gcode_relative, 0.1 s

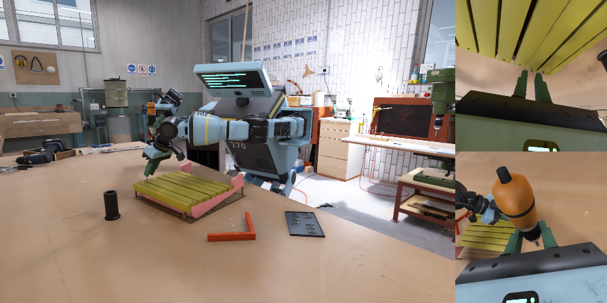R 518 -244 1022, 80 18 -57, 22 -98 1, 35. L 652 -104 856, 14 -49 -86, 98 18 5, 16. Base. Camera 1240 719 1153, -78 -59 -22, -60 80 0

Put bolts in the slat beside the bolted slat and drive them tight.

T1 G91 G1 X0.0 Y0.0 Z0.0 A0.0 B0.0 C0.0 S0.0
T2 G91 G1 X-4.4 Y17.6 Z6.7 A2.6 B1.2 C0.8 S13.0
